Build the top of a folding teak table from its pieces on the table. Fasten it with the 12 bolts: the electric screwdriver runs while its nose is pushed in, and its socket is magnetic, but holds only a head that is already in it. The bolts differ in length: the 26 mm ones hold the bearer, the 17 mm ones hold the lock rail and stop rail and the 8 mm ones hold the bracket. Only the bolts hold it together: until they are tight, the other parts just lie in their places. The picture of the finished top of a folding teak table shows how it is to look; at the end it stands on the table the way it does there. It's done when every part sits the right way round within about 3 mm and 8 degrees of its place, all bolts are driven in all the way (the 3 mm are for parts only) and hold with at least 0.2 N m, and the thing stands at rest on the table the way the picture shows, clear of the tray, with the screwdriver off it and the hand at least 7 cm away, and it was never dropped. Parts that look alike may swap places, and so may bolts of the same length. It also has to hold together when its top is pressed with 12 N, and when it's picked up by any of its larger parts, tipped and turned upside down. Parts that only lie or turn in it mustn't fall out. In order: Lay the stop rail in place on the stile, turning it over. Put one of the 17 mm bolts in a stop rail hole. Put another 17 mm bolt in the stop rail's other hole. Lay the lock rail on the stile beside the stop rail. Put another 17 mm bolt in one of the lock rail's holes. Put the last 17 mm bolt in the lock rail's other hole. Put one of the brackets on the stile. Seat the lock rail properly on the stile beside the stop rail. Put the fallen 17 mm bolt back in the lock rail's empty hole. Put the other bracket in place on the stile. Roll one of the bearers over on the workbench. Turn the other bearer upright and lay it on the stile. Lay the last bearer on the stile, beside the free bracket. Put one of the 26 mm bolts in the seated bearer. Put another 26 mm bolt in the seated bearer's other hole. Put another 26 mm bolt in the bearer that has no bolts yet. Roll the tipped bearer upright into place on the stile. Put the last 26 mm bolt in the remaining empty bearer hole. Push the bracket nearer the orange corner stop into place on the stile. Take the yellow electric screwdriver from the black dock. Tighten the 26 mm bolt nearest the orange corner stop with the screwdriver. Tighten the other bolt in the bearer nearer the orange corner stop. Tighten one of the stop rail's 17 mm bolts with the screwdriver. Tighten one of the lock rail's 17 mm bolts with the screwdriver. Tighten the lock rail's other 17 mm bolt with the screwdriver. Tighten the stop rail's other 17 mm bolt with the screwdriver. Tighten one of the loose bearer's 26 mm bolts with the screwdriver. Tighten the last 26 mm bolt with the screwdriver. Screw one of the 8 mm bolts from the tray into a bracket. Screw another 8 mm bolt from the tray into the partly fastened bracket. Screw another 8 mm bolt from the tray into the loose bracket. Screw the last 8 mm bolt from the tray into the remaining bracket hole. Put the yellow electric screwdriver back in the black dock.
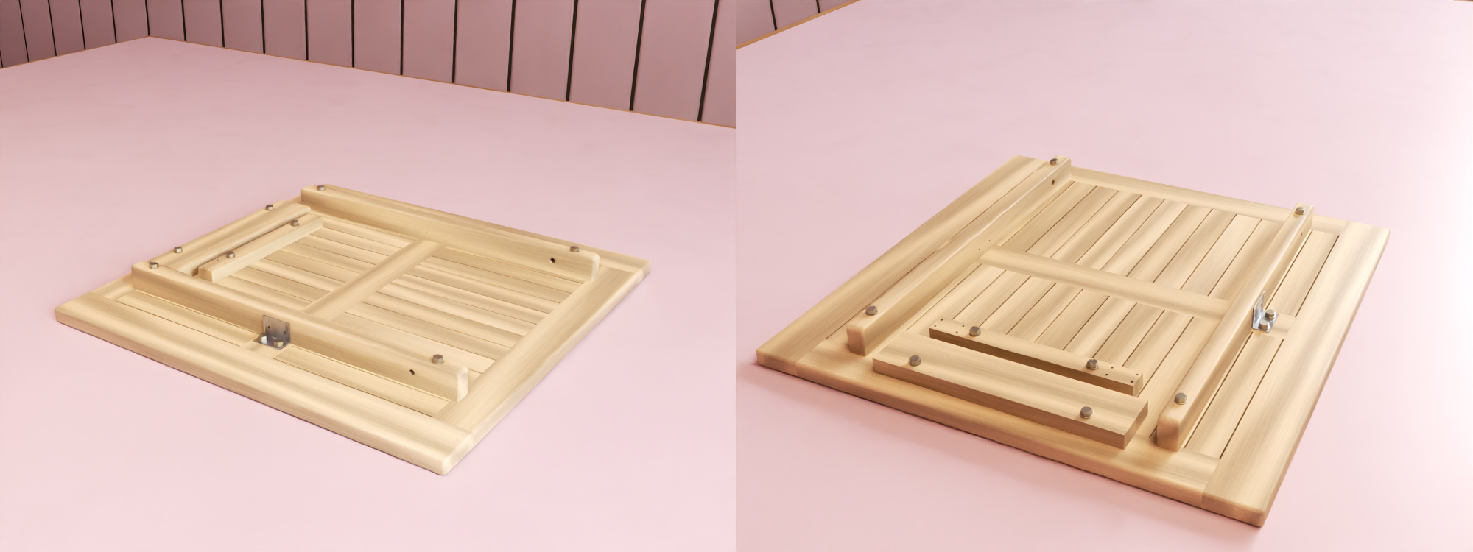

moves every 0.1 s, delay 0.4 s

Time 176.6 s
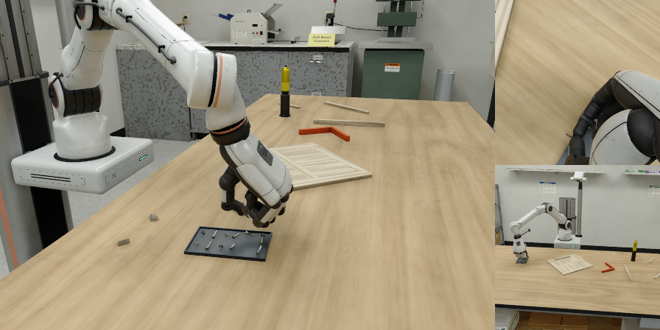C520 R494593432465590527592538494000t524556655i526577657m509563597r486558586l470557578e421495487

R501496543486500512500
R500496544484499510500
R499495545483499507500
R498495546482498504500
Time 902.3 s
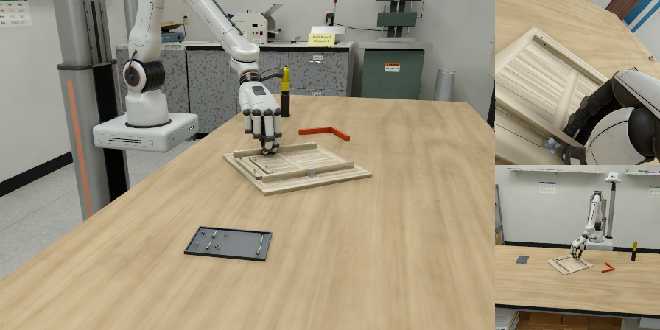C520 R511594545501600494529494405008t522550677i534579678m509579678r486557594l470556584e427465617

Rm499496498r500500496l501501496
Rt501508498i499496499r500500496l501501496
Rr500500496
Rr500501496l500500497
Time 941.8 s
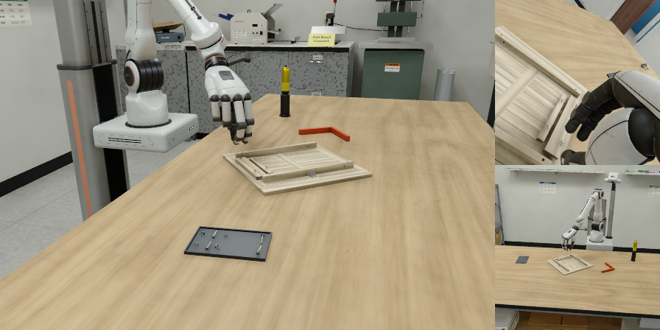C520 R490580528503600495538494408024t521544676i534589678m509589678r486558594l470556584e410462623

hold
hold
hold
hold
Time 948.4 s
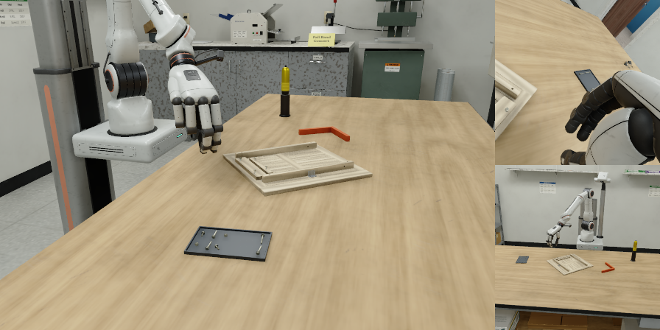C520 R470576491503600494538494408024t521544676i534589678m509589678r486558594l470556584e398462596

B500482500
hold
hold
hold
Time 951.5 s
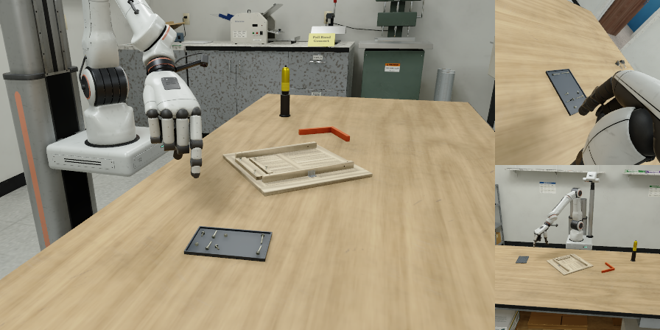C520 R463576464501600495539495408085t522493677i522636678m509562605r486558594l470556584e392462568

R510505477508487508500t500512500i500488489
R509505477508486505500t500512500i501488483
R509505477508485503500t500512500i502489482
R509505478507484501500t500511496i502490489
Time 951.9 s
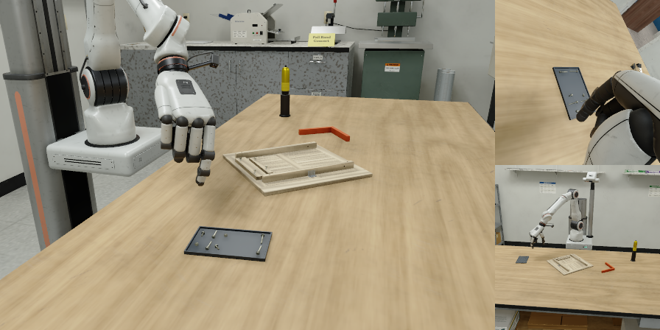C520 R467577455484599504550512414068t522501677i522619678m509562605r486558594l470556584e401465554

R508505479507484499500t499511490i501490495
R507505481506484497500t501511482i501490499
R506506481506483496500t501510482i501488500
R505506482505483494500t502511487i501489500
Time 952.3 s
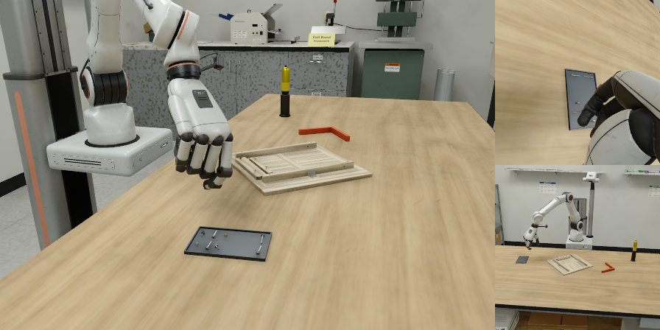C520 R470579445472595512565528429046t522515677i523603661m509562605r486558594l470556584e410472539

R505506482504484493500t502510495i501495500
R505506484502485492500t501509499i500496500
R505506485501485491500i500498500
R503506485501485491500t500507500
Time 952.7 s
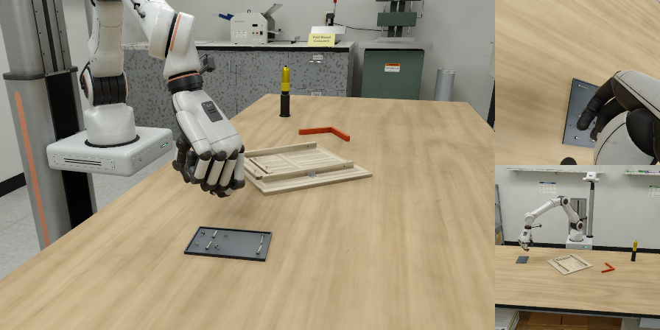C520 R474581438470594514579533448027t523529663i524592657m509562605r486558594l470556584e415481525

R503506485500485490500t500510500
R503506486499486489500t500501499i500497499m500500499r500500499
R503506487499486489500t501501498i501495498m500500496r500500496l500500497
R502507488498486489500t501502498i501493497m500500495l500500496
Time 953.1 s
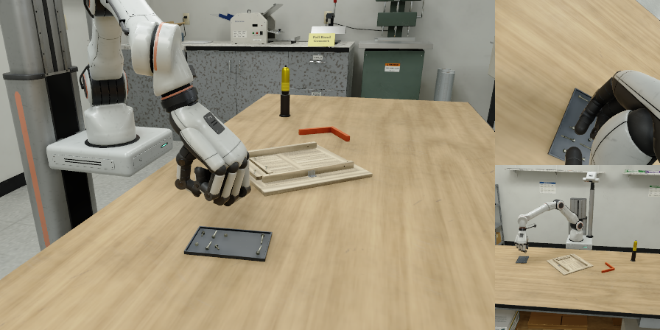C520 R477585430476596513592526472012t524540655i525584657m509562605r486558594l470556584e416489515

R501508488497487488500m500500495r500500496l501500496
R501507489497489489500m500500495r500500496l501501496
R501506491497491491500t500503499m500500496r500501496l501501497
R501504494498494493500t499502502i499506503m500499505r500500503l499500504
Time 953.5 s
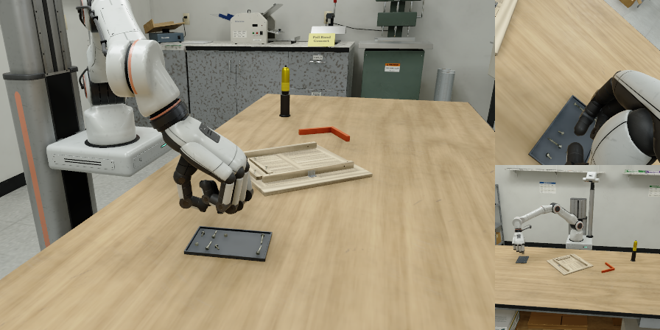C520 R480588422490599508599510497004t524546654i526581656m509562604r486558592l470556584e415499506

R500502497499496496500i499506503m500499506r500500503l499501505
Ri499505502l499500504
Rm500501503r500500503l500499502
Rl500499501
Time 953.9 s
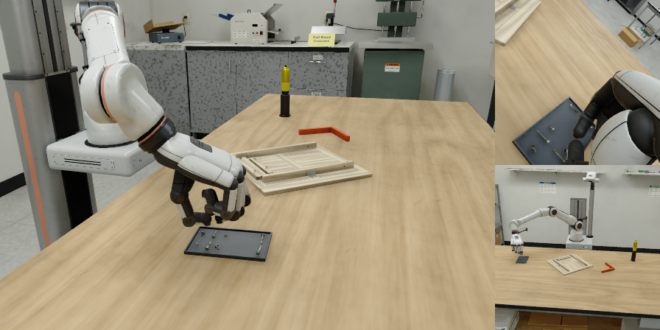C520 R482592416505600503599495515000t525550653i527576654m509562597r486558587l471557578e413506500

Rm499501502r500500503l500499501
Rr500500502l500500501
hold
Rm500500501
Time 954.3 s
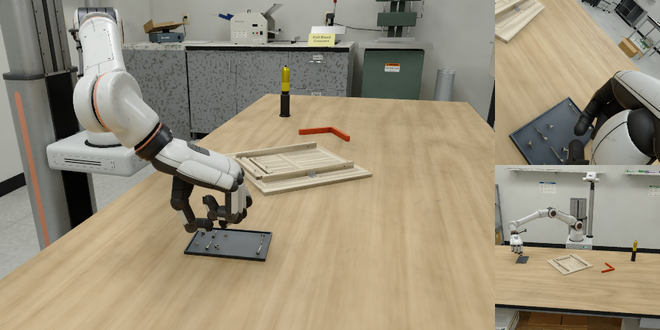C520 R482592415508600502598492519000t524551655i526582657m509561603r486558590l470557583e413509499

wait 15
R498502506500500499500
R497506514
R495508520
R495508522499501500500
R496509517
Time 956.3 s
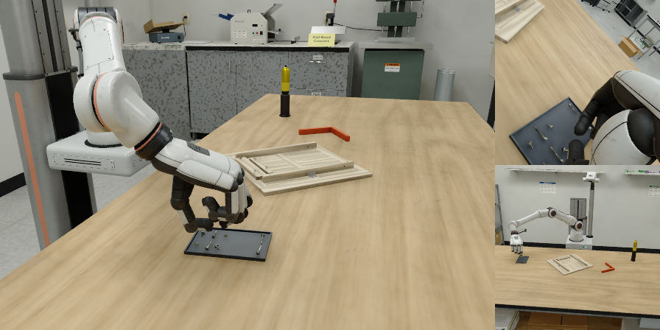C520 R482592415508600502598492519000t524551655i526582657m509561605r486557594l470556585e413509499

R497509511
R498509506
R499507503
R500504502
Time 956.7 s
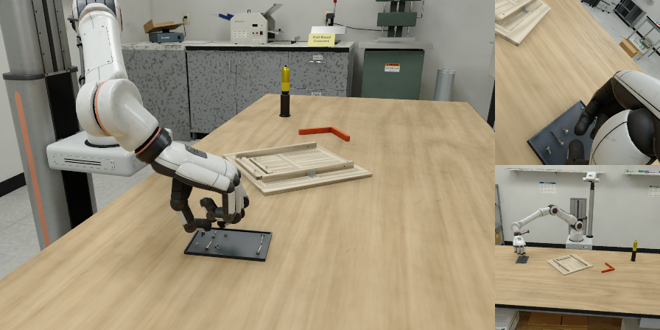C520 R480596423509600501598491518000t524551655i526582657m509561605r486557594l470556585e412501503

hold
hold
hold
hold
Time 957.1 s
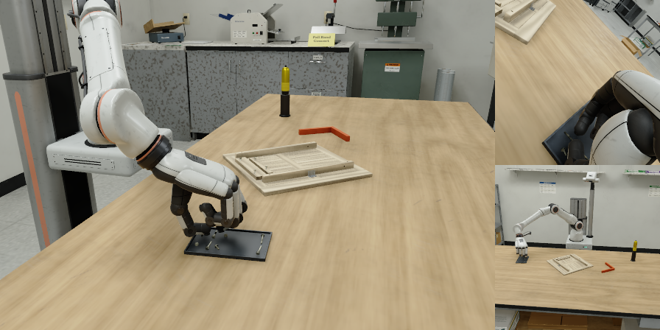C520 R480601425509600501598491518000t524551655i526582657m509561605r486557594l470556585e411500504

hold
R499499501
R499501500
R499502500
R499502501
R499501502
R500501501
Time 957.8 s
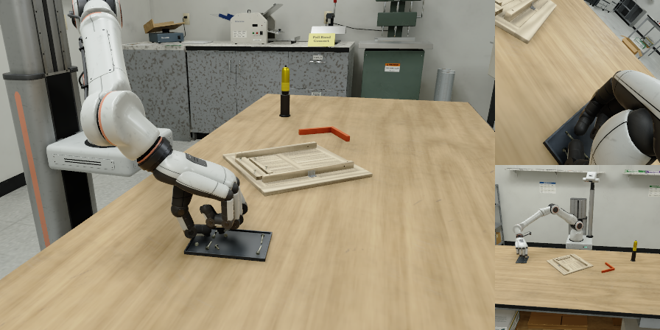C520 R480601426509600501598491518000t524551655i526582657m509561605r486557594l470556585e412500504

R500502501
hold
Rt500503500i500496500
Rt500504500i500495500
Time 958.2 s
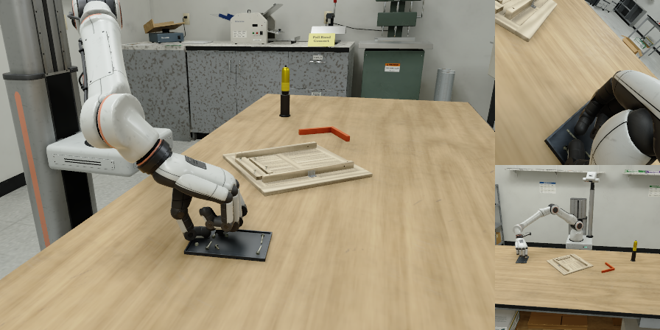C520 R480602426509600501598491518000t524552655i526582657m509561605r486557594l470556585e412500504

hold
Rt500503500i501495500
Rt500503500i501495500
hold
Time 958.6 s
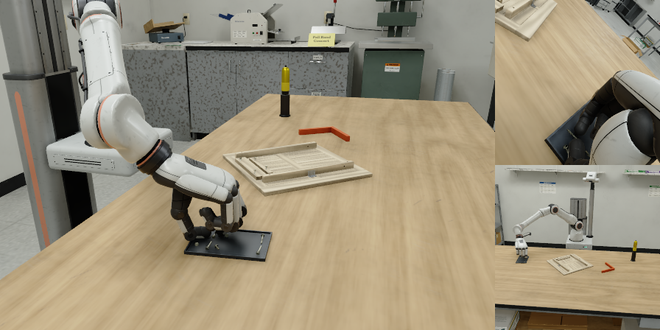C520 R480602425509600501598491518000t524553654i526581657m509561605r486557594l470556585e412501503

Rt500499500i499500500
Rt500501499i500498499m500500499r500500498l501500499
Rt500503498i500496498m500499495r500500496l501500496
Rt501503499r500500496
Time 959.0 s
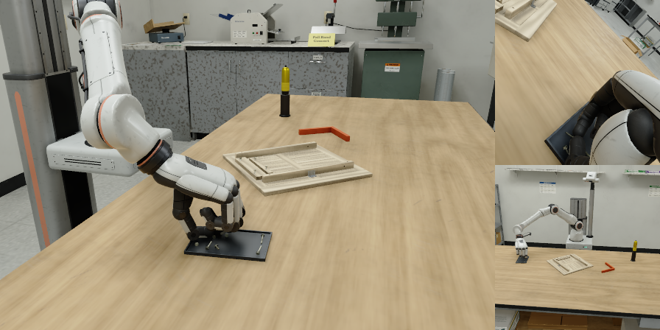C520 R480602425509600501598491518000t524557654i527576657m509561605r486557594l470556585e412501503

Rm500500495r500500496l501500496
R499499501i500498499m500500495r500500496l500501496
R499496501r500501496
R500491501m500500496r500501496l500501497
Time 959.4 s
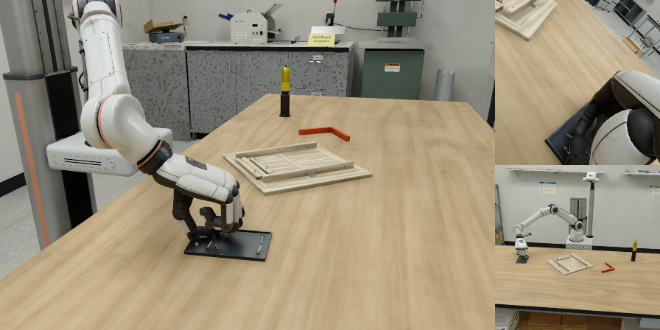C520 R480602425509600501598491518000t524557654i527574656m509561602r486557591l470556582e412501503

R500486501t500502499m500501497r500501497l500501497
R500483501r500501497l500501498
R499484501m500501499
R499490501
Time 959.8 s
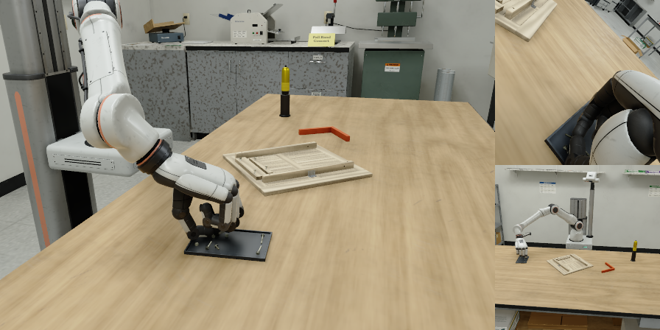C520 R480602425509600501598491518000t525557654i527574656m509561597r486558586l470557578e412500504

Rr500501500
hold
hold
hold
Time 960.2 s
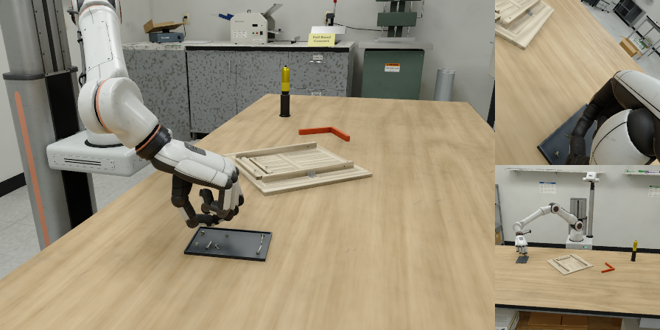C520 R480595425509600501598491518000t524557654i527574656m509562594r486559583l470558575e411498505

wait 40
R500499501501501500500i500499500l500500501
R501498503502503500500t500501500m500500501r500500501
R502497504504505500500l500499501
R504496506506507500500m500500502r500499501l501499501
R505496508509509500500r500499501l501499501
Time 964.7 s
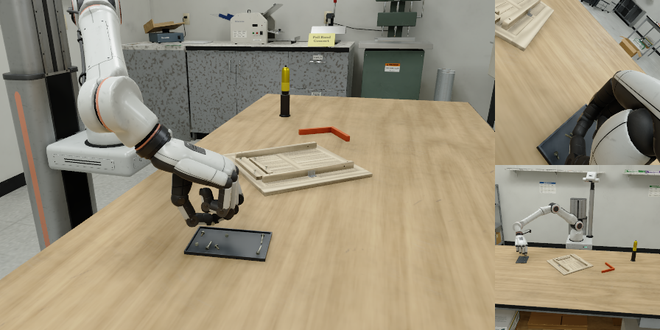C520 R480595426509600502598491518000t524557654i527574656m509562594r486559583l470558575e411498505

R506495510511511500500r500499501l501500501
R507495511512513500500m500500501r500500501l500500501
R507494511512513500500m500500502l500500501
R507494511512513500500r500500501
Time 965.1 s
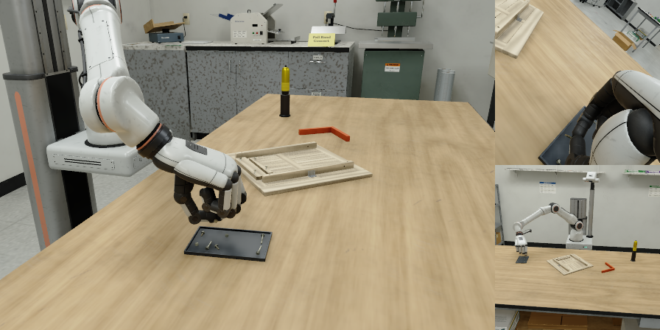C520 R481595428509599509599490508000t524557654i527574656m509562595r486559585l470557577e411498505

R506495510513513500500
R507496510513513500500
R506496510512512500500
R507495511512512500500
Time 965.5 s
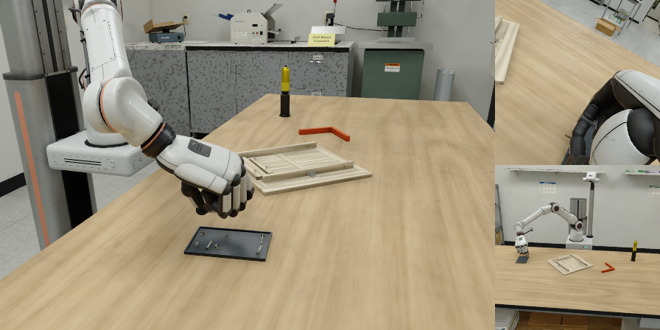C520 R485593433512596525599491487000t524557654i527574656m509562597r486559586l470557578e411497506

R507494510513512501500l500500501
R507494510513512501500
R507494509513512501500
R506494509513512501500
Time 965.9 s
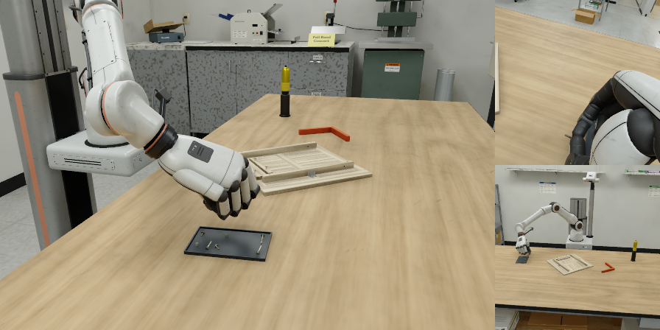C520 R488591438518589541594496467000t524557654i527574656m510562597r486558586l470557578e411496507

R506495510513512500500l501500500
R506495510513512500500
R506495510513512501500
R506494509513512501500
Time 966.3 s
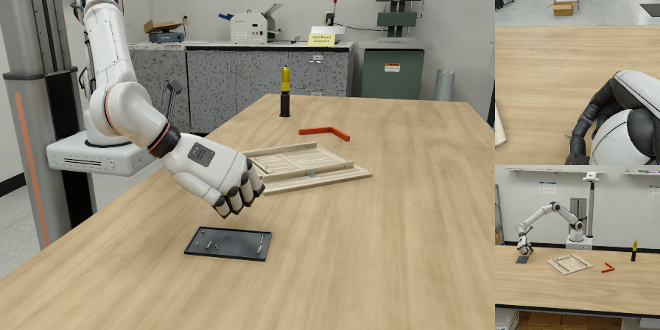C520 R492588442526580554586506450000t524557654i527574656m510562597r486558587l469557579e412494508

R506495509513511501500
R506496508513511501500
R506495509514512501500
R505494509514512501500
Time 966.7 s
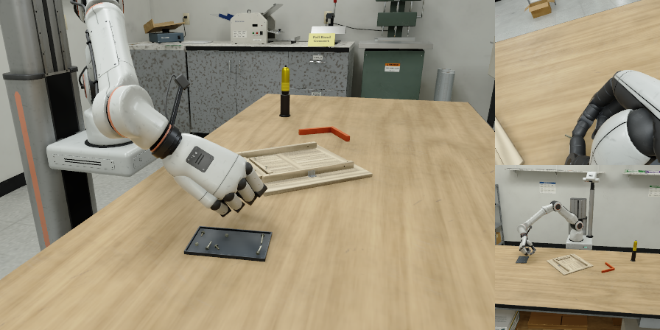C520 R495586446535569563577517438000t524557654i527574656m510562597r486558587l470557579e412493510

R505495508514511501500
R505496507513511501500
R505496508514511501500
R505495508514511501500
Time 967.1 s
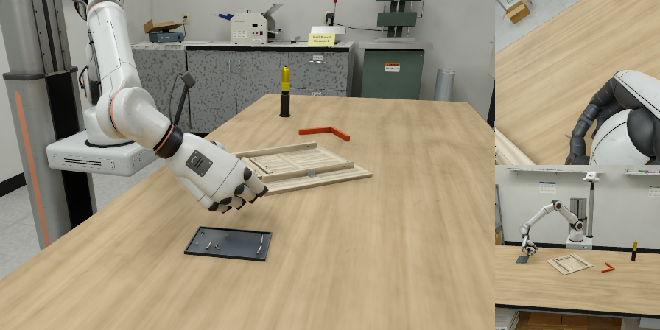C520 R499583450548554569563534430000t524557654i527574656m510562597r486558587l470557579e412491512

R505496508514511501500
R505496508513511502500
R505496508514511502500
R504496508514511501500
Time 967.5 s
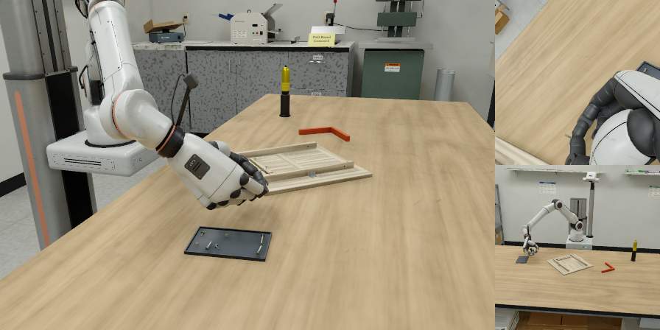C520 R502581453559539570550550430000t524557654i527574656m510562597r486558587l470557579e411489514

R504497508514510501500
R504497507514510501500
R503497507514511501500
R503497507514511501500
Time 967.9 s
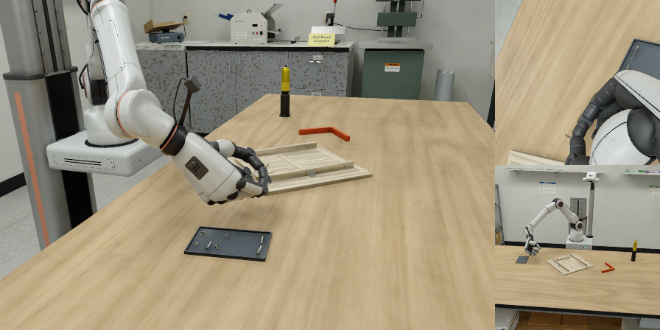C520 R505579456570526566537566435000t524557654i527574656m510562597r486558587l470557579e411486516

R503497508514510502500
R503498508515510502500
R503497507514510501500
R503498508515510501500
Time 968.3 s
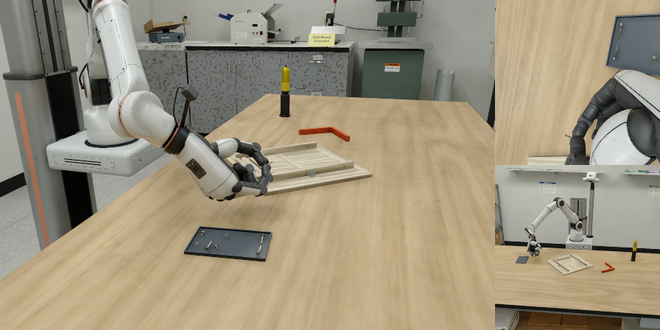C520 R507577459581513558526580445000t524557654i527574656m510562597r486558587l470557579e411484519

R503498508515510502500
R502498507514510502500
R502498507514510501500
R502498508514510501500
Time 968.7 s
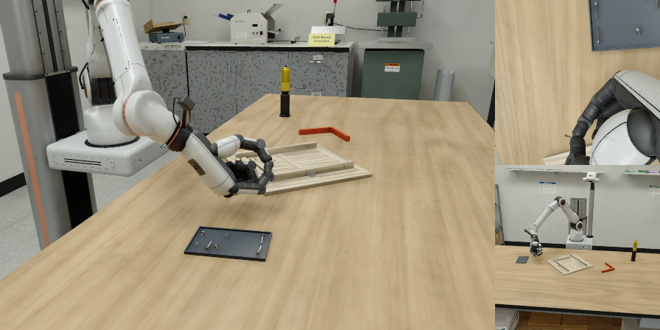C520 R510576461589503546516591461000t524557654i527574656m510562597r486558587l470557579e411482522

R502499508515510502500
R502499508515509501500
R502499507514509501500
R502498507514510502500
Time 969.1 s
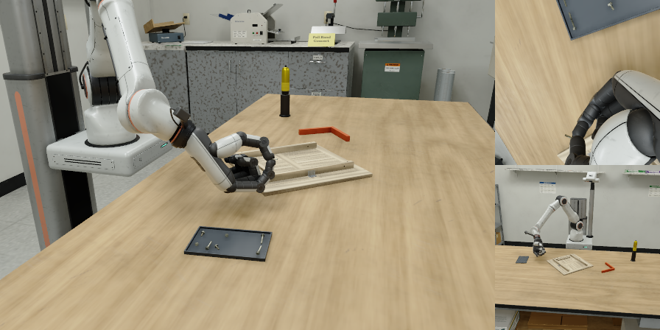C520 R511575463595496530510598481000t524557654i527574656m510562597r486558587l470557579e411480525

R501498508515510502500
R501499509515510501500
R501499508515510501500
R501500508515509501500
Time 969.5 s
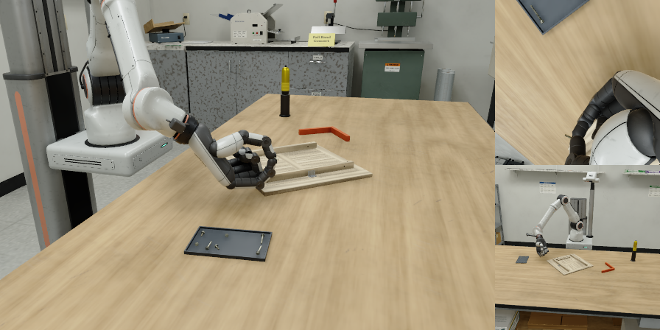C520 R513575465599493514506600502000t524557654i527574656m510562597r486558587l470557579e411477528

R501500507514509501500
R501501508515509502500
R501500509515509502500
R500500509515509501500
